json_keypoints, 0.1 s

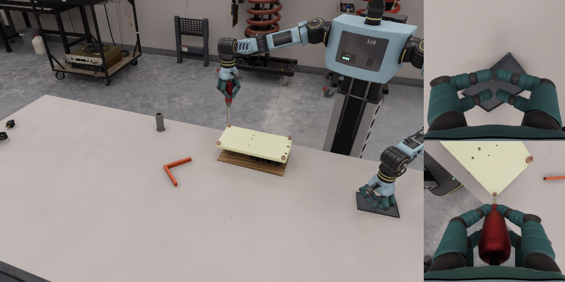R 535 -396 259, 1 7 -100, 91 -42 -1, 5, tips 20 -11 130, 19 11 129, -19 6 128, -19 -8 128. L 541 306 35, 3 -2 -100, -32 -95 1, 4, tips 19 10 109, 19 -11 109, -19 -11 109, -19 10 109. Base. Camera 1558 374 929, -62 -52 -59, -65 76 0
{"right": {"points": [533.6, -404.0, 379.0, 523.8, -390.8, 259.5, 546.7, -401.3, 259.1], "thumb": [19.8, -10.9, 129.5], "index": [18.6, 10.5, 129.3], "middle": [-18.6, 5.8, 127.6], "ring": [-18.6, -7.7, 128.0]}, "left": {"points": [537.4, 308.9, 154.5, 536.9, 295.0, 34.7, 544.7, 317.9, 34.5], "thumb": [18.6, 9.8, 109.5], "index": [18.6, -10.6, 109.0], "middle": [-18.6, -10.5, 108.9], "ring": [-18.6, 10.5, 109.1]}, "base": [0.0, 0.0, 0.000]}

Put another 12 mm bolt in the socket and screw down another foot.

{"right": {"points": [533.3, -403.8, 380.2, 525.9, -391.7, 260.6, 544.1, -400.0, 260.3], "thumb": [18.6, -1.2, 125.6], "index": [18.6, -4.5, 122.1], "middle": [-17.6, -4.2, 122.6], "ring": [-17.6, 4.3, 122.1]}, "left": {"points": [540.4, 311.0, 137.1, 542.3, 297.7, 17.3, 547.1, 321.5, 17.1], "thumb": [18.6, 9.9, 109.6], "index": [18.6, -10.2, 108.9], "middle": [-18.6, -10.5, 109.2], "ring": [-18.6, 10.1, 109.2]}}
